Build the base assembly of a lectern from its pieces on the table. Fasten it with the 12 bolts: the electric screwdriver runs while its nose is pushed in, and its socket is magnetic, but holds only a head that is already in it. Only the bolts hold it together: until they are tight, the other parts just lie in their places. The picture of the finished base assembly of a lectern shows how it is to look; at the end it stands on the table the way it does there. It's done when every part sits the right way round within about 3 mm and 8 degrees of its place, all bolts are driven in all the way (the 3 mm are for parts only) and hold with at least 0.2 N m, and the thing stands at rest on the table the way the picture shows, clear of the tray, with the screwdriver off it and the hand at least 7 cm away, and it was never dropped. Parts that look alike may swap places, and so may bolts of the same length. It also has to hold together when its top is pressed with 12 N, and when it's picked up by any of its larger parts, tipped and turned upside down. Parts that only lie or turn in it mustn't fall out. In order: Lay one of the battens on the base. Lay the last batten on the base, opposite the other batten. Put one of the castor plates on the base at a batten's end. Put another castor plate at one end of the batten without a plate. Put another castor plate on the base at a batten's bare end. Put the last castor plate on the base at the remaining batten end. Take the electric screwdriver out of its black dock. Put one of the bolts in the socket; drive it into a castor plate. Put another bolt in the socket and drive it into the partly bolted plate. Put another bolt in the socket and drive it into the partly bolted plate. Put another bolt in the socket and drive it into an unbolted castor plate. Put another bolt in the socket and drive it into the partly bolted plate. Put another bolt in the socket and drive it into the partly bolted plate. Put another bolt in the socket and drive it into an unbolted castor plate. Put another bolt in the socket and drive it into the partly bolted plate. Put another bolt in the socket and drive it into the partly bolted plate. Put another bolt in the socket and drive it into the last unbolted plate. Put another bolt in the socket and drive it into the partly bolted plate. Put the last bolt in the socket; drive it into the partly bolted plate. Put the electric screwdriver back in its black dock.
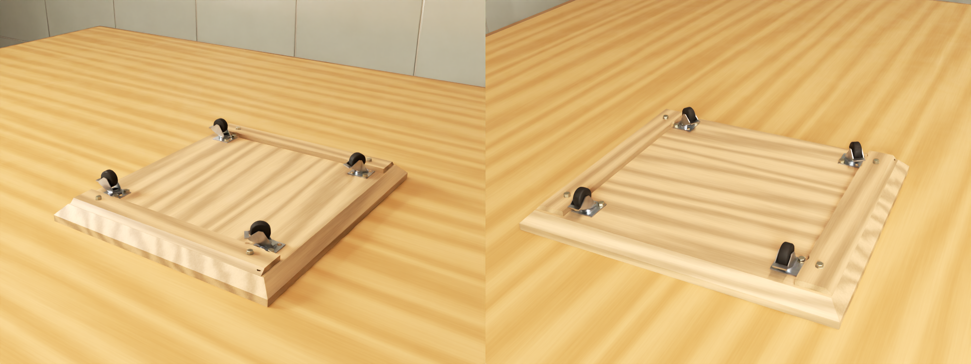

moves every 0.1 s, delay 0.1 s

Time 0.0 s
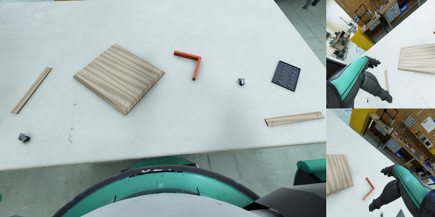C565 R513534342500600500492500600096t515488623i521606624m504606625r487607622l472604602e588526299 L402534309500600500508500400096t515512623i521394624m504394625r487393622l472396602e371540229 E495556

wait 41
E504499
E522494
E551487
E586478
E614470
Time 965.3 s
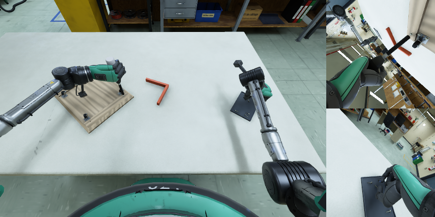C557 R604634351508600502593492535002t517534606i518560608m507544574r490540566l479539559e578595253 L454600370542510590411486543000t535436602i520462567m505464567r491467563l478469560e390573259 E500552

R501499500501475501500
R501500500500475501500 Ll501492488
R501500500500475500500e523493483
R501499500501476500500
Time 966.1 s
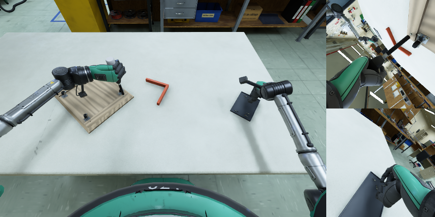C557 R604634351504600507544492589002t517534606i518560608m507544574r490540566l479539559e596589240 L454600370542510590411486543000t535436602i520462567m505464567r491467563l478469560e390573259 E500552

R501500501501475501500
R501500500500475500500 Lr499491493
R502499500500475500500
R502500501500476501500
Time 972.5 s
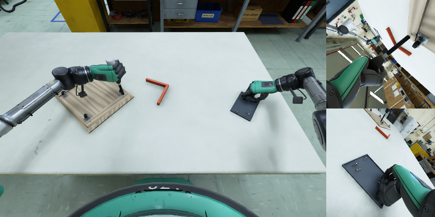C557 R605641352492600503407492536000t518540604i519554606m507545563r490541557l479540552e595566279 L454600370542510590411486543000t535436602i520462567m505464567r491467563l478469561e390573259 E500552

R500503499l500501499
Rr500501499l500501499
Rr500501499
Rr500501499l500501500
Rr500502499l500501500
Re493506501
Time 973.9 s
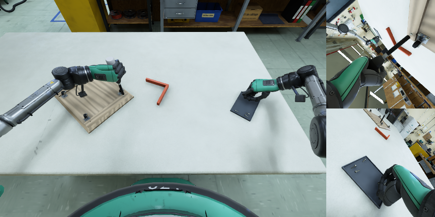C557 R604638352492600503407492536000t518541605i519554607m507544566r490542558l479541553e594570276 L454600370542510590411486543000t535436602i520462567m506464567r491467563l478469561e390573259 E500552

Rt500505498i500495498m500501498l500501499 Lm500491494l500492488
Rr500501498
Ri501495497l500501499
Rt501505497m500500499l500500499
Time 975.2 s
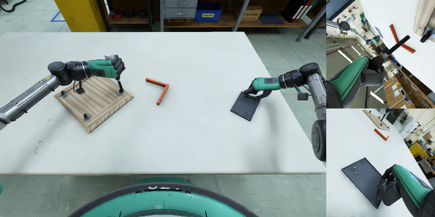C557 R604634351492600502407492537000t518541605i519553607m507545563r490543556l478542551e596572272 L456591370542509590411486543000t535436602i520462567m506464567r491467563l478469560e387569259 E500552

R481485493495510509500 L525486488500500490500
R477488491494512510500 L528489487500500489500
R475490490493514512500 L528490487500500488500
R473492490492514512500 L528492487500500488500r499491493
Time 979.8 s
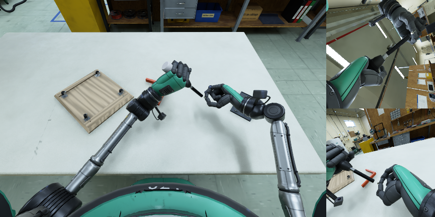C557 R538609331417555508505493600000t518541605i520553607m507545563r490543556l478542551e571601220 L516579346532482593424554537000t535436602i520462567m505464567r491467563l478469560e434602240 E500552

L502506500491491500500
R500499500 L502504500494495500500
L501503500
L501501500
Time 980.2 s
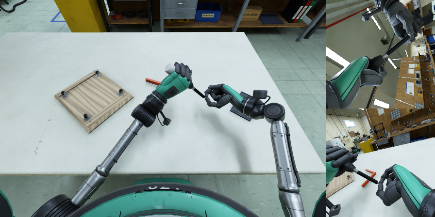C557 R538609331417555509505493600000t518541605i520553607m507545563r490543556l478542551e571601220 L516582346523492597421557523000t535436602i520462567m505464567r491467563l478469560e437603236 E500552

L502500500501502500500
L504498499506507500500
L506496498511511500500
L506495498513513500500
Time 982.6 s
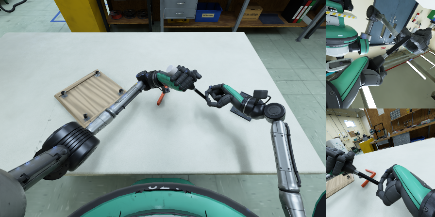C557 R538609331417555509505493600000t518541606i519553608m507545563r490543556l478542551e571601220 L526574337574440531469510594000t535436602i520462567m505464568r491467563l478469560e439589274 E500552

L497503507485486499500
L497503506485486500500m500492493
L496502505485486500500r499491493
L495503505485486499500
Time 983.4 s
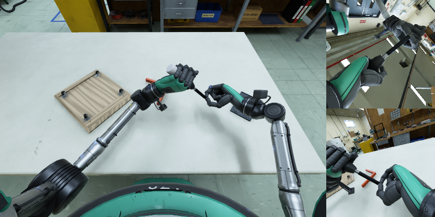C557 R538609331417555508505493600000t518541606i519553607m507545563r490543556l478542551e571601220 L522577343552462576436542565000t535436602i520462567m505464567r491467563l478469560e434600252 E500552

L495505503485486499500
L494505503485486499500
L494505502486486500500
L494505501486486500500
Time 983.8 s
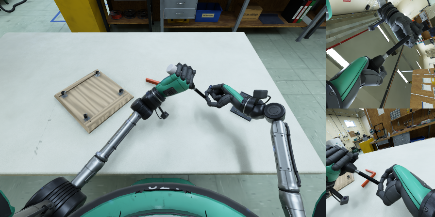C557 R538609331417555508505493600000t518541606i519554608m507545563r490543556l478542551e571601220 L519580346536479591426553542000t535436602i520462567m506464567r491467563l478469560e435602242 E500552

L494505501487487500500
L496503500492492500500
hold
hold
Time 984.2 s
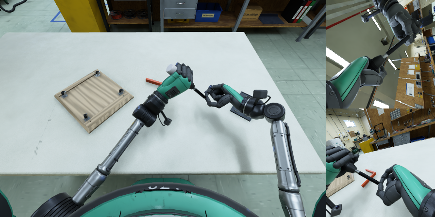C557 R538609331417555508505493600000t518541606i519554608m507545563r490543556l478542551e571601220 L517582346523492597421557524000t535436602i520462567m506464567r491467563l478469560e438603237 E500552

hold
L500500500
Rt502505497
Ri501496498
Rt501504498i500497499
Rt501503498m500500501
Ri500498499r500500501l501500501
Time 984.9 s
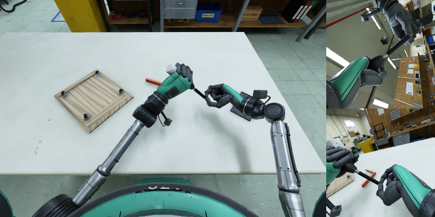C557 R538609331417555508505493600000t518541606i519553608m507545563r490543556l478542551e571601220 L517583346523492597421557523000t535436602i520462567m506464567r491467563l478469560e438603237 E500552

Rm500499502r500499502
Rt501502498m500499502l501499502
Rm500499502r500499502 Ll500492488
Rt501502499i500499499m500500502l500499502
Rr500500501
Rm500500502r500500501 L499498499
L498497499r499491493
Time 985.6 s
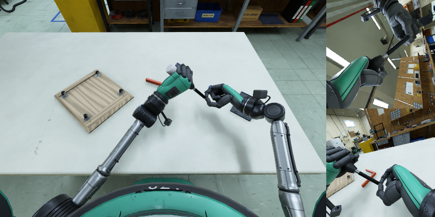C557 R538609331417555508505493600000t518541606i519554607m507544567r490542559l478540554e571601220 L517582346523492597421557523000t535436602i520462567m506464567r491467563l478469560e438603237 E500552

L497496500
L496495500501501500500
L497493499505505500500
Rr500500501 L498491499508509500500
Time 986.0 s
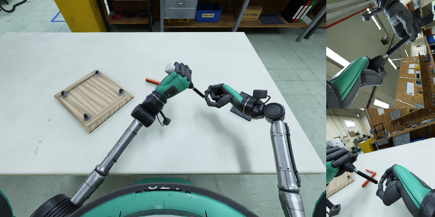C557 R538609331417555509505492600000t518541606i519554607m507544568r490542560l478540554e571601220 L516580346526488596422556527000t535436602i520462567m506464567r491467563l478469560e436603238 E500552

L498491499509510500500
Rt499501500l501500501 L499492499508509500500
Ri500498500 L500495499
L500500500499499500500
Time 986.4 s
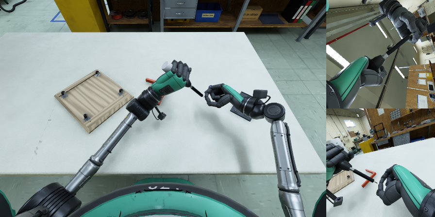C557 R538609331417555509505493600000t518542605i519553607m507544568r490542561l479540555e571601220 L516577345536478591426553542000t535436602i520462567m506464567r491467563l478469560e432601243 E500552

hold
hold
hold
Ri500498499
hold
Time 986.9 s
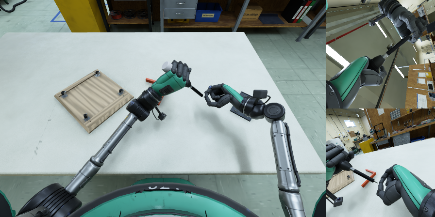C557 R538609331417555508505493600000t518541606i519553608m507544568r490542561l479540555e571601220 L515578346535479592425553540000t535436602i520462567m506464567r491467563l478469560e432602243 E500552

hold
hold
Rt500502499 Lm499492493
hold
hold
hold
hold
Lm500491494
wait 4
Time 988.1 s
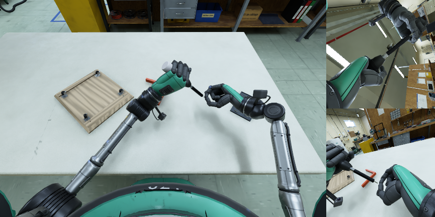C557 R538609331417555508505493600000t518541606i519553608m507544568r490542561l479540555e571601220 L515578346535479592426553540000t535436602i520462567m505464567r491467563l478469560e432602243 E500552

hold
hold
hold
Ll501492488
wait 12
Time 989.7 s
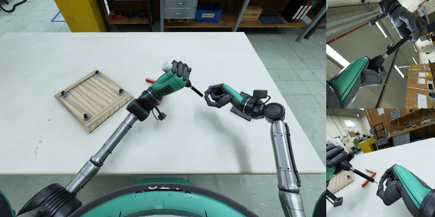C557 R538609331417555508505493600000t518541606i519553608m507544568r490542561l479540555e571601220 L515578346535479592425553540000t535436602i520462567m505464567r491467563l478469560e432602243 E500552

hold
R501500500 L498497499
R502501500 L495494499
R503503499 L492491500
R504504499 L489490501l500492489
R508505500503495498500 L480490502499499502500
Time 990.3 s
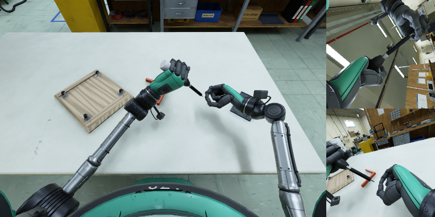C557 R539610331417555508505493600000t518541606i519553608m507544568r490542561l479540555e571601220 L513575346535480592425553540000t535436602i520462567m505464567r491467563l478469560e429601243 E500552

R512507501505490497500 L469493503498497504500
R514507502506487496500t500501499i500499499m500500502r500499501l500500501 L459498506498495505500
R515506502508486496500t500499500i500501500m500500504r500499503l500499502 L453503508497494506500
R515505502508486496500t500497500i500503500m500500505r500498504l500498503 L450504508497494507500
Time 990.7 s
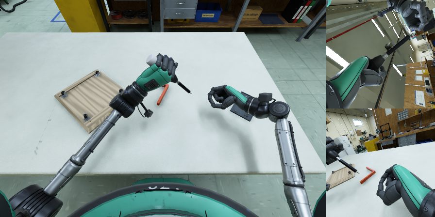C557 R544613331419558500490485598000t518541606i519553608m507543569r490541561l479540555e577599226 L498574348531484594420549535000t535436602i520462567m505464567r491467563l478469561e416598241 E500552

R514505502508486495500t500497501m499500505l500499503 L450504508497493507500
R514504502508486495500t500497501i499503500m499500502r500500502 L451504508497493507500
R514504502508485495500t500497500m500500502r500501502 L452503508497493507500
R514504502507485495500t500498500l500500501 L452503508497493507500
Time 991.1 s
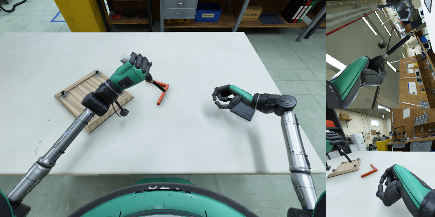C557 R551616332424564491468475591000t517538606i519556608m506543573r490540565l479539559e583597234 L476576351524491597413542525000t535436602i520462567m505464567r491467563l478469561e403591237 E500552

R515505502507486496500t500498500i500502500 L451503509497493507500l501492488
R515505502508486496500i500501500 L451505508497494507500
R514505502508485495500i500501500 L451506507497494507500
R513505502508485495500 L452505507497493507500
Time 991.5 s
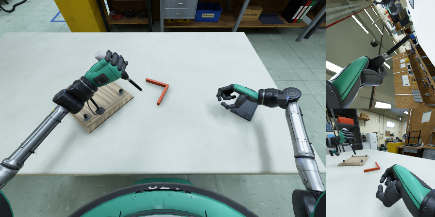C557 R558618332431570483447468578000t517536606i518558608m507543575r490541566l479539560e587593244 L455578355515496599407533516000t535436602i520462567m505464567r491467563l478469561e392584233 E500552

R513505502508486495500t500499500i500501500 L452504508497493508500
R513505501508486495500 L451503509497493508500
R513505501507486495500t500499500i500501500 L451502509497493507500
R513505501507485495500t500499500 L451503509497493507500
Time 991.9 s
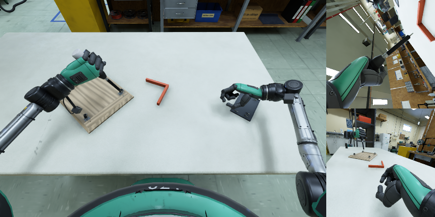C557 R564621333441577477429464561001t517535606i519559608m507543575r490541566l479539560e590589253 L433580358506501600403522505000t535436602i520462567m505464567r491467563l478469561e385576231 E500552

R513505502508485495500 L451505509497493507500
R513505501508486496500 L451504509497493507500
R513505500508486495500 L452504509497494507500
R513505500508485495500 L452504508497494507500
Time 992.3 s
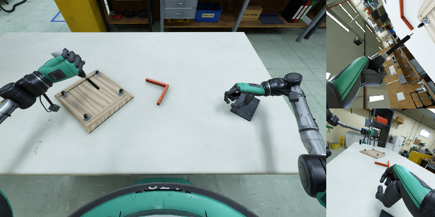C557 R570624333451584475416463540001t517535606i519559608m507543575r490541566l479539560e592584261 L412583362496505600401512495000t535436602i520462567m505464567r491467563l478469561e380569231 E500552

R513505500507485495500 L451505508497493507500
R513505501507486495500 L451505508497493507500
R514505501508486495500 L451505507497493507500
R514504500508485495500 L452504507497493507500
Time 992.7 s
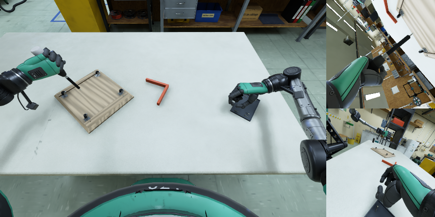C557 R576626333463590475407466516001t517535606i519559608m507543575r490541566l479539560e593578269 L390585366486507599401501486000t535436602i520462567m505464567r491467563l478469561e378564234 E500552

R514504500508485495500 L453504507497493507500
R514505500508486495500 L457507507497494506500l500492488
R514505500508486495500 L463510506497495506500
R514505500507485495500 L478513504
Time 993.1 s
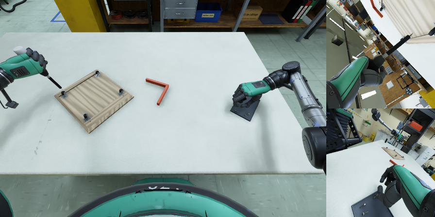C557 R583629334474595480404472492001t517535606i519559608m507543575r490541566l479539560e593574274 L370588369476509597403491477000t535436602i520462567m505464567r491467563l478469560e377562239 E500552

R514504500507485495500 L492516502499498501500
R513505500508485496500 L499515500i501492488
R513506500508486496500 L501511499
R513506500508486495500 L501508499
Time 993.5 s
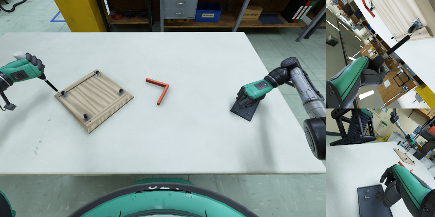C557 R589631334484598486407481468001t517535606i519559608m507543575r490541566l479539560e592570277 L366595370474509596404488475000t535436602i520462567m505464567r491467563l478469560e379566241 E500552

R513505500508486495500 L501506500
R511504500506488496500 L500504500
R509503500504491497500 L500503499
R505502500503495498500
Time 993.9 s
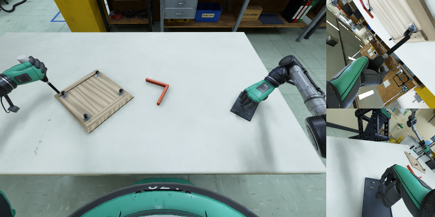C557 R594633334492600494415490449001t517535606i519559608m507543575r490541566l479539560e593569278 L366598370474509596404488475000t535436602i520462567m505464567r491467563l478469560e380567241 E500552

hold
hold
hold
L500499500
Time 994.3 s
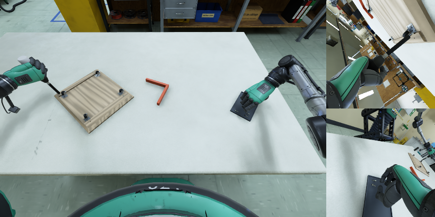C557 R595634335494600496416493446001t517535606i519559608m507543575r490541566l479539560e593569277 L366598370474509596404488475000t535436602i520462567m505464567r491467563l478469560e380567241 E500552

hold
Li500492489
hold
hold
hold
Lm500492493
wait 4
